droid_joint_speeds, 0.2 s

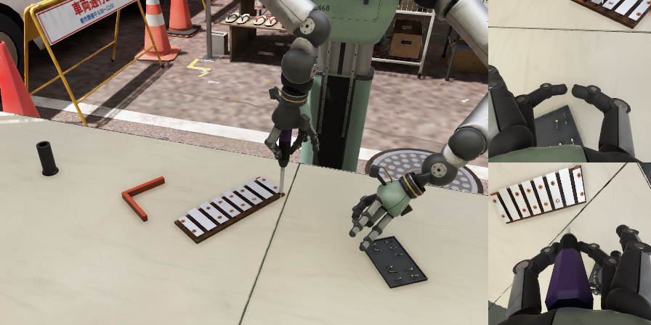R joints 109 5 -124 80 -68 28 24, 559 -60 212, -9 -9 -99, -74 67 1, 21, tips 0 -21 144, 23 77 145, 0 18 145, -23 78 145. L joints 50 45 -70 80 -43 13 116, 597 127 68, 21 -72 -66, -98 -12 -18, 6, tips 0 12 128, 23 -103 129, 0 -11 131, -23 -98 133. Torso joints 771. Base. Camera 1496 112 808, -80 -24 -56, -29 96 1

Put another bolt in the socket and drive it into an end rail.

[0.09, 0.58, -0.05, 0.70, 0.11, -0.30, -0.17, 0.95, 0.000, 0.000, 0.000, 0.000, 0.000, 0.000, 0.000, 0.000, 0.000, 0.000, 0.000, 0.000, 1.04, -0.46, -0.75, -0.34, -1.19, -0.84, -0.04, 0.95, 0.000, 0.000, 0.000, 0.000, 0.000, 0.000, 0.000, 0.000, 0.000, 0.000, 0.000, 0.000, 0.000, 0.000, 0.000, 0.00]
